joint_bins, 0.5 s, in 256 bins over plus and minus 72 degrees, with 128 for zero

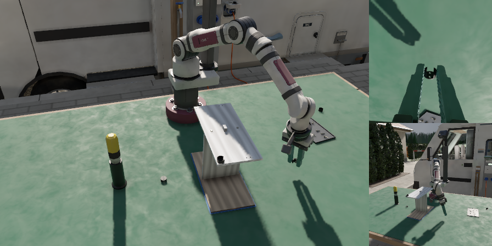R joints -21 57 70 -1 67 -129, 442 241 51, -14 22 -97, -85 -53 0, 19. Camera 1079 -308 745, -78 22 -58, 27 96 0

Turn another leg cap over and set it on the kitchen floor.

107 103 141 60 153 145 0
